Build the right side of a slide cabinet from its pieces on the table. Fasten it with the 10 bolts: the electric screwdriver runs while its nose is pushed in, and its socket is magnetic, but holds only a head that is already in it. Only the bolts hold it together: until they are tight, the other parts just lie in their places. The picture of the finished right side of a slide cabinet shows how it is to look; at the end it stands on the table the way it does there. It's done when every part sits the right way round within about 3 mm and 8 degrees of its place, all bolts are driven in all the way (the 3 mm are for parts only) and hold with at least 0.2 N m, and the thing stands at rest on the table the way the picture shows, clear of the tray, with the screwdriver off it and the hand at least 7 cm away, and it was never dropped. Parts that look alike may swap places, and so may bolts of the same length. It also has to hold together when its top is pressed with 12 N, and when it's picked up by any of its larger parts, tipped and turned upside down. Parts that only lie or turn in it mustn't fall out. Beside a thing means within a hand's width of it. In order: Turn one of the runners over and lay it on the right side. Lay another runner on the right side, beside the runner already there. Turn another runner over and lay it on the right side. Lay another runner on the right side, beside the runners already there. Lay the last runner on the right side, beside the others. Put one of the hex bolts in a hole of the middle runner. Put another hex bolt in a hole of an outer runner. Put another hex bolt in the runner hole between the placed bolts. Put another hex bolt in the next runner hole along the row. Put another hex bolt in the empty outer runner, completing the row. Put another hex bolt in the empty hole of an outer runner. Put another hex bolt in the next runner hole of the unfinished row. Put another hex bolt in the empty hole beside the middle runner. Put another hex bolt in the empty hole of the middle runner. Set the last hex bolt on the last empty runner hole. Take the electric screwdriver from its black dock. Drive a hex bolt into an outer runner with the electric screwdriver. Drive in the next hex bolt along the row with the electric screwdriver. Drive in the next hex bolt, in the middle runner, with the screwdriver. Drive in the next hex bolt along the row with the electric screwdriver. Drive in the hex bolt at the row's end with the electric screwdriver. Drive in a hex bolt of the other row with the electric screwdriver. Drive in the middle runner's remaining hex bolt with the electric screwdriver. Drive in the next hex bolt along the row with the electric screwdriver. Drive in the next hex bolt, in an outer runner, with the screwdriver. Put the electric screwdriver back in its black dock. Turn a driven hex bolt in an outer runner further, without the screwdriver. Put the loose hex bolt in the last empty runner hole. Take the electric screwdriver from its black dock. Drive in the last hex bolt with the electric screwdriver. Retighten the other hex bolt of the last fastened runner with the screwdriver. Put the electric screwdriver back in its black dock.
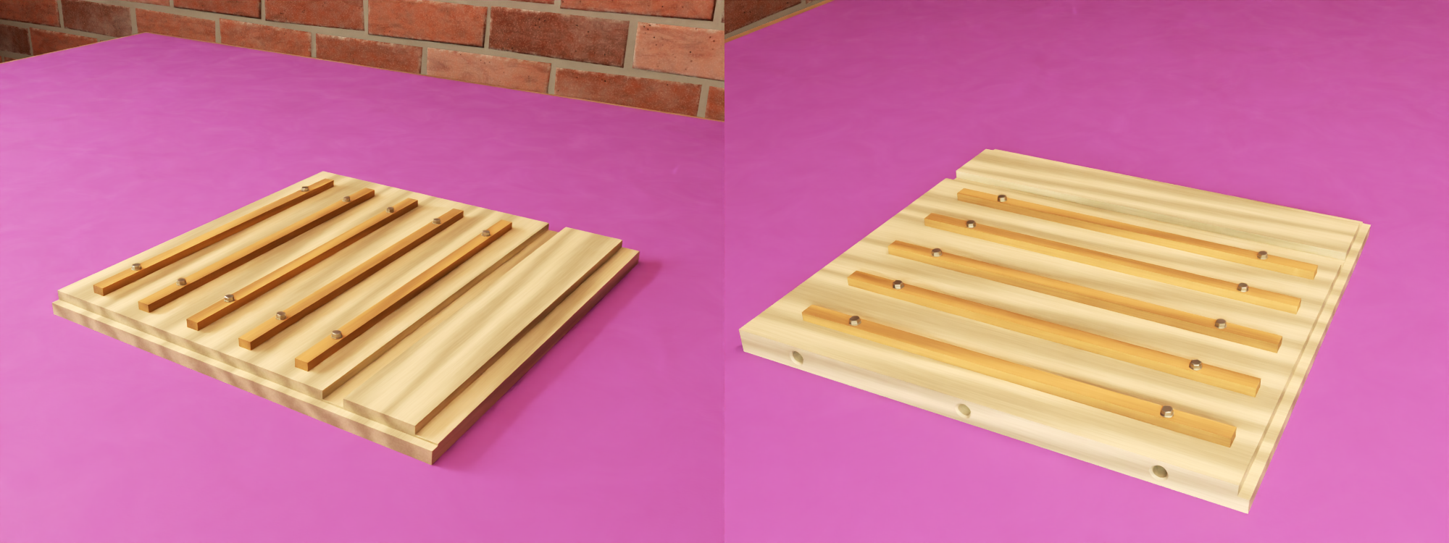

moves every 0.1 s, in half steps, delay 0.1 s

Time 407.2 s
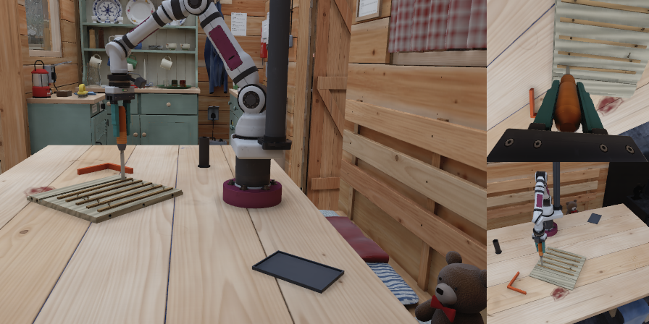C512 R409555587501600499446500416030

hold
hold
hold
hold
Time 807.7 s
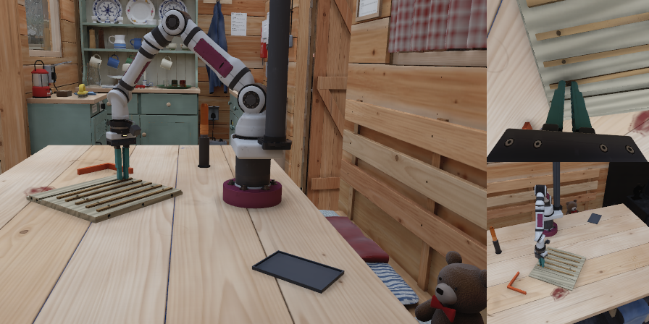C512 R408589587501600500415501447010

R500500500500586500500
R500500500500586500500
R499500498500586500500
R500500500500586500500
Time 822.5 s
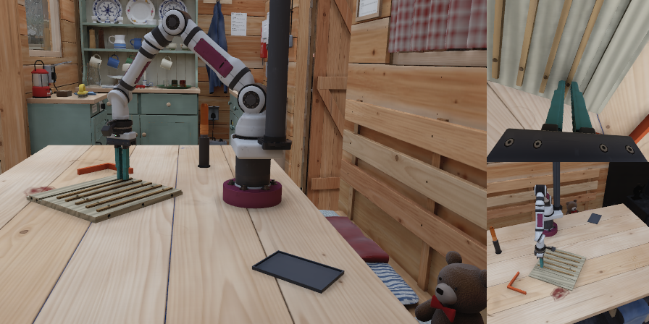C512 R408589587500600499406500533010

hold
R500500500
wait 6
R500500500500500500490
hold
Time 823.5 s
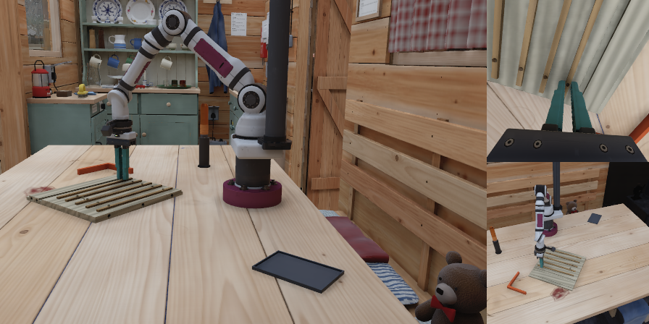C512 R408589587500600499406500533010

hold
hold
hold
hold
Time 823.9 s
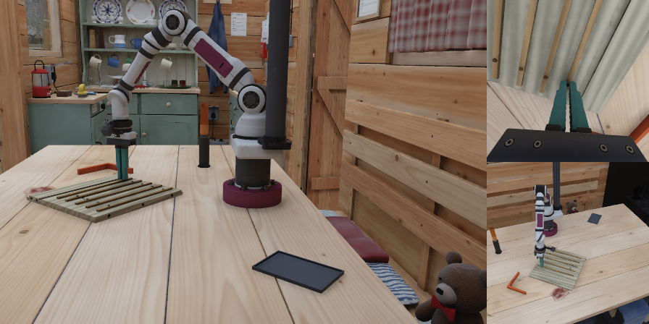C512 R408589587500600499406500533005

hold
hold
hold
hold
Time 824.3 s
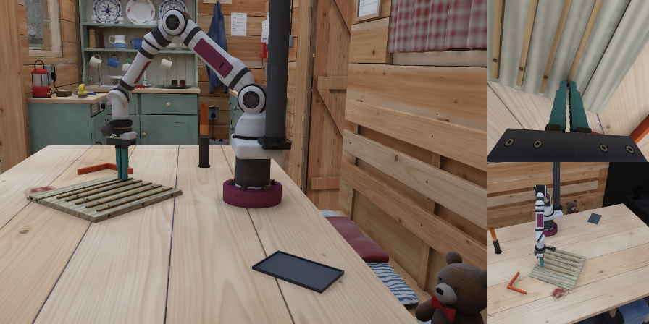C512 R408589587500600499406500533005

hold
hold
R500502500500498500500
R500506500500496500500
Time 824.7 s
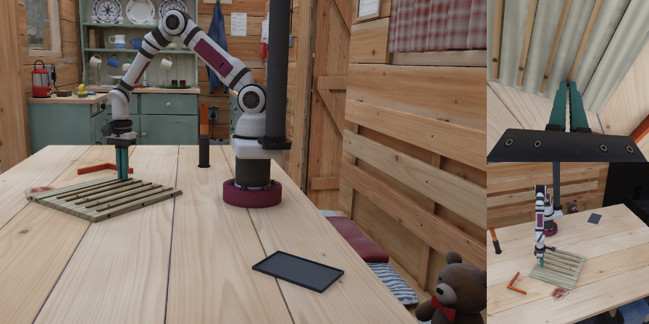C512 R408589587500600499405500532005

R500508500500494500500
R500510500500494500500
R500510500500494500500
R500512500500494500500
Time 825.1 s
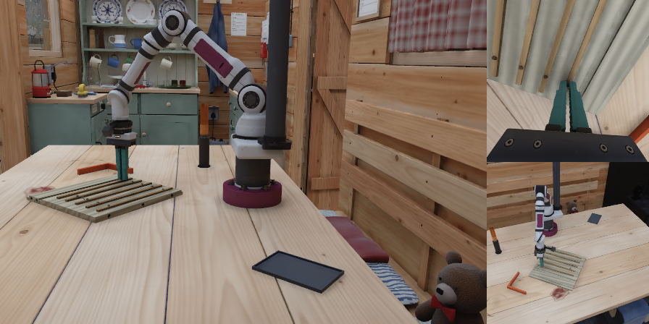C512 R408589587500600499404500529005

R500514500
R500516500500496500500
hold
R500516500500496500500
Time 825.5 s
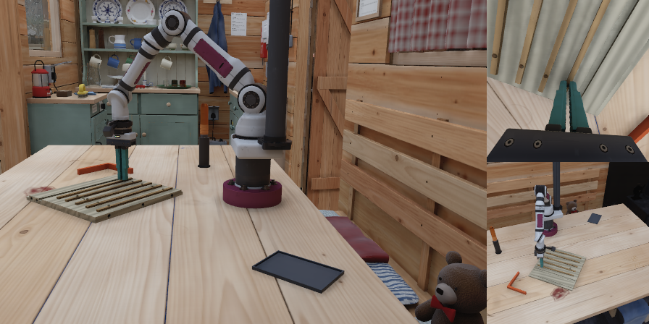C512 R408589587500600499404500527005

hold
R500516500500496500500
hold
R500516500500496500500
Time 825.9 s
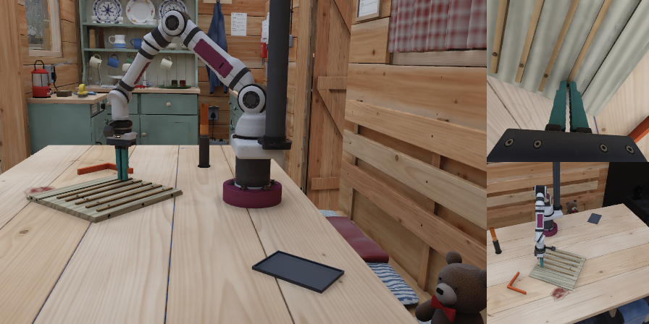C512 R408589587500600499403501525005

hold
R500516500500496500500
hold
R500516500500496500500
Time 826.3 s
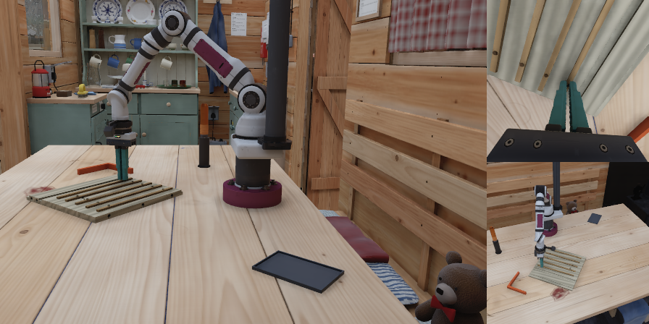C512 R408589587501600499403501523005

hold
R500516500500496500500
R500516500501496502500
R500516500501496502500
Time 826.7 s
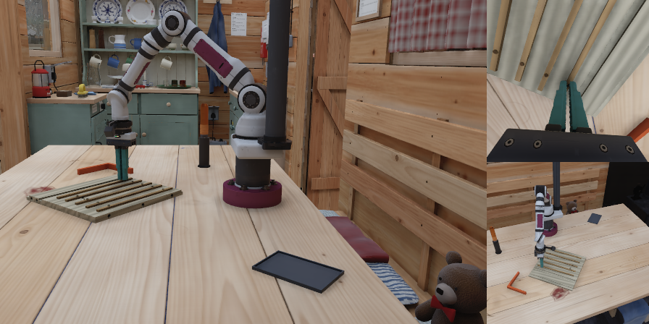C512 R408589587501600499402501522005

R500516500500496500500
R500516500500496500500
R500516500500496500500
R500516500500496500500
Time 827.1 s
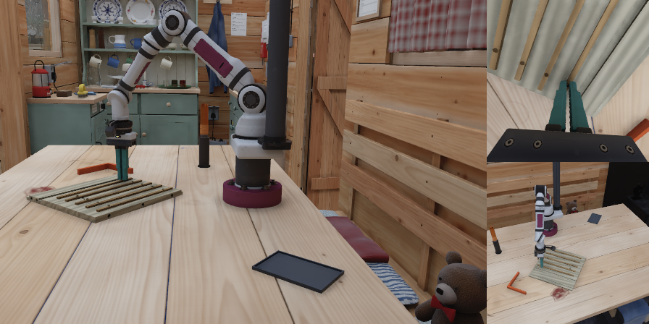C512 R408589587500600499402500520005

R500514500500496500500
R500514500500496500500
R500514500500494500500
hold
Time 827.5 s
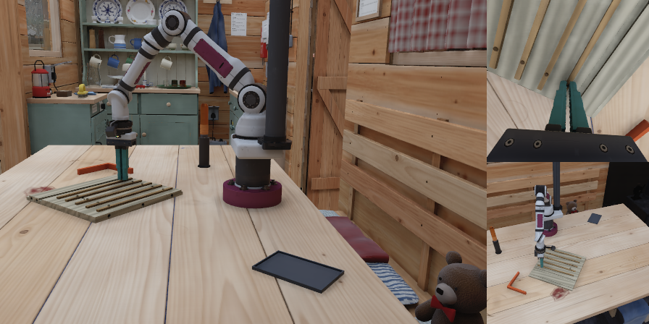C512 R408589587500600499402500518005

R500516500500496500500
R500516500500496500500
hold
R500516500500496500500
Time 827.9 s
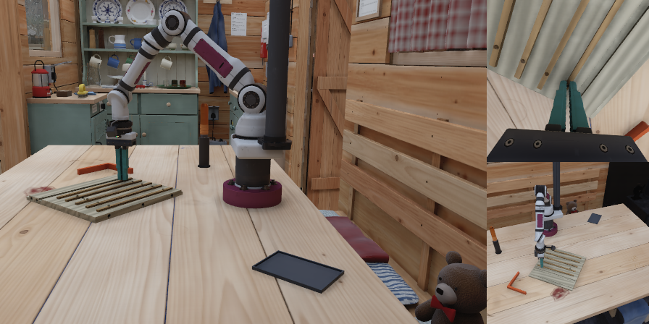C512 R408589587500600499401500515005

hold
R500514500500496500500
R500514500500496500500
R500514500500496500500
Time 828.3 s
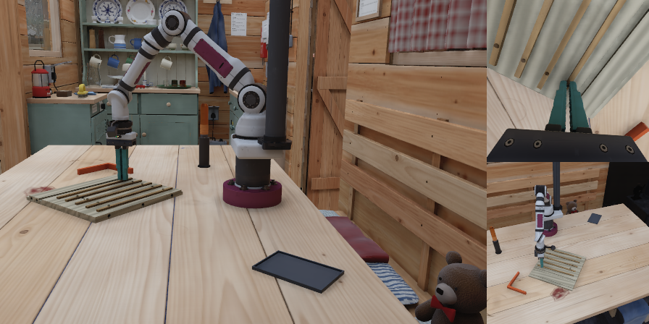C512 R408589587500600499401500514005

R502514499500496500500
R502514499500496500500
R500514500500496500500
R500514500500496500500
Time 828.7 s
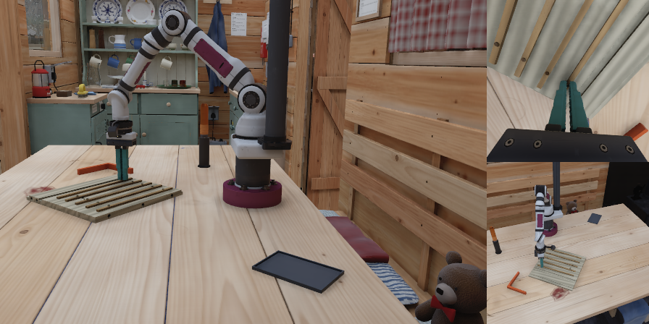C512 R408589587500600499401500512005

R500514500500496500500
R500516500500496500500
R500516500500496500500
R500516500500496500500
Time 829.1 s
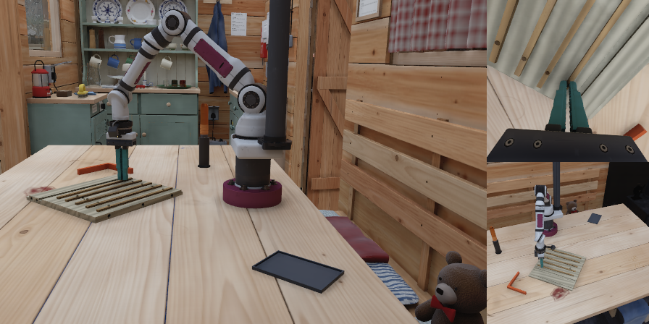C512 R408589587500600499400500510005

R500516500500496500500
R500516500500496500500
R500516500500496500500
R500516500500496500500
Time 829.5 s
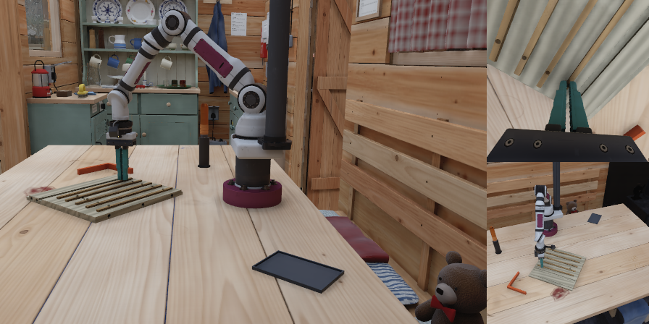C512 R408589587500600499400500508005

R500516500500496500500
R500516500500496500500
R500514500500496500500
R500514500500496500500
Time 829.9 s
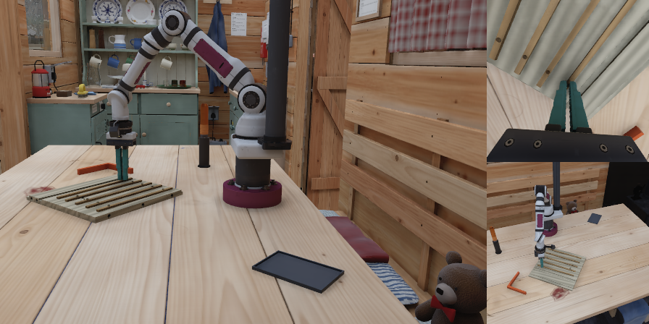C512 R408589587500600499400500506005

R500514500500496500500
R500514500500496500500
R500514500500496500500
R502514499500496500500
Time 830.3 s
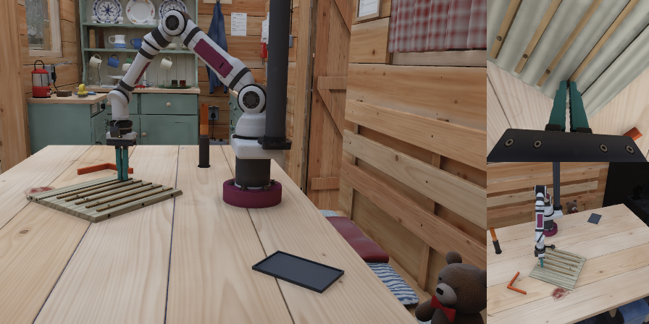C512 R408589587500600499400500504005

R500514500500496500500
R500514500500496500500
R500514500500496500500
R500514500500496500500
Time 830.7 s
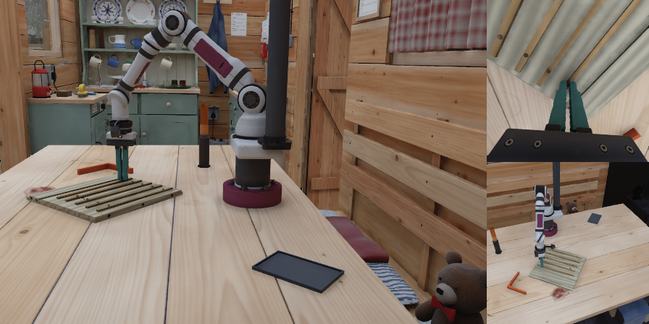C512 R408589587500600499400500502005

R500514500500496500500
R500514500500496500500
R500514500500496500500
R500514500500496500500
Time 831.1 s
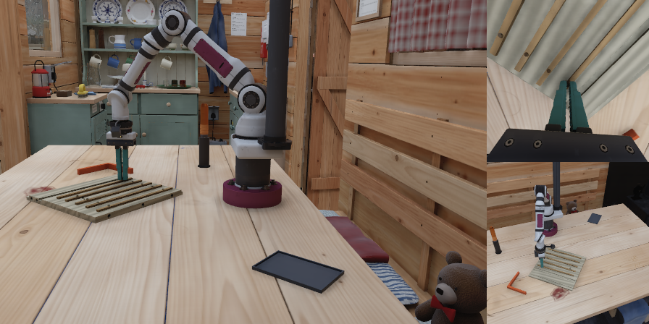C512 R408589587500600499400500500005

R500516500500496500500
R500516500500496500500
R500516500500496500500
R500516500500496500500
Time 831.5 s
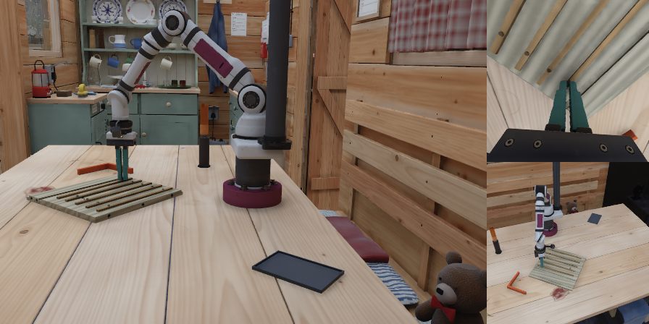C512 R408589587500600499400500498005

R500516500500496500500
R500516500500496500500
R500514500500496500500
hold
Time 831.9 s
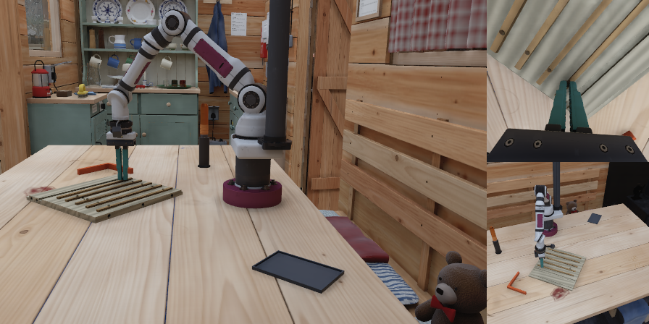C512 R408589587500600499400500496005

R499514498500496500500
R499514498500496500500
R499514498500496500500
R500514500498496501500
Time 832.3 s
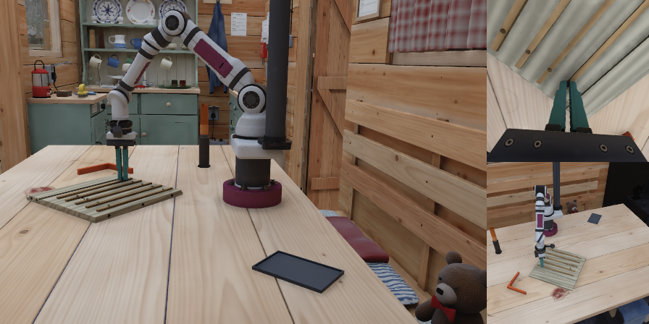C512 R408589587501600499400501494005

R500514500498496501500
R498514501500496500500
hold
hold
